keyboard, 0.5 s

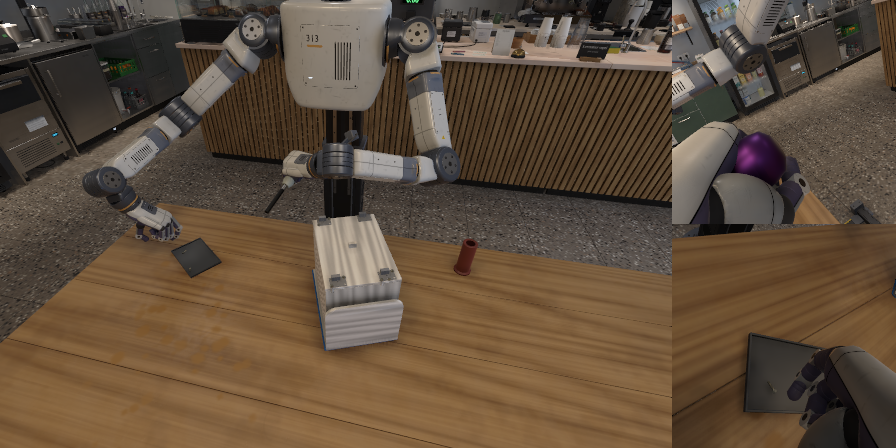R -520 643 743, -20 98 -6, 95 21 23, 36, tips 16 11 117, 15 80 113, 6 44 74, -10 40 66, -21 39 60. L -101 477 813, -13 87 47, 84 35 -42, 0, tips 36 -66 101, 20 -35 71, 5 -35 70, -9 -32 63, -22 -31 61. Base. Camera 712, 0 62 79, 100 0 0

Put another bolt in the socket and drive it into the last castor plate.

R> d5 f3 w2 k2 e19 l1 x27 thumb 2 17 -3 index 2 -18 1
